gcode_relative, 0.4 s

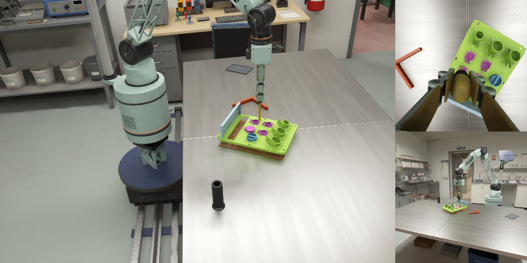R -12 -748 952, 1 0 -100, -90 -44 -1, 34. Base. Camera -1257 -1310 1708, 66 49 -57, 55 -83 -9

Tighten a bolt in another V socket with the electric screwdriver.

G91 G1 X-10.8 Y-19.6 Z19.6 A0.0 B0.0 C0.0 S24.5
